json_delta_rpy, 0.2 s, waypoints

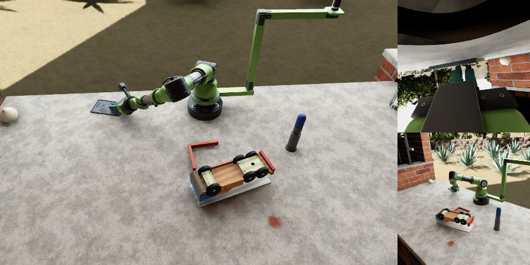R -21 -441 781, -47 -73 -49, 84 -54 0, 11. Camera 1060 -115 1685, -70 6 -71, 7 100 1

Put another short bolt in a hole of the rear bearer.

{"arm": {"position": {"x": 0.3, "y": 0.6, "z": -2.6}, "rotation": {"roll": 0.5, "pitch": 0.0, "yaw": -0.5}, "grip": 0.00}}
